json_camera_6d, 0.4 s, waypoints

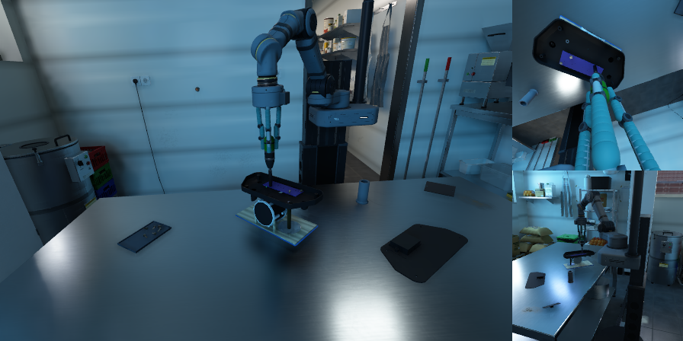R 46 -83 843, 5 92 39, -91 21 -37, 35. Base. Camera 512, -5 -93 -37
{"arm": {"position": [0.046, -0.083, 0.843], "rotation": [0.416, 0.336, -0.845, -0.908, 0.206, -0.365], "gripper": 0.035}, "base": [0.000, 0.000, 0.000]}

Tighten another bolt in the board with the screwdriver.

{"arm": {"position": [0.047, -0.079, 0.846], "rotation": [0.417, 0.342, -0.842, -0.907, 0.217, -0.361], "gripper": 0.000}, "base": [0.000, 0.000, 0.000]}
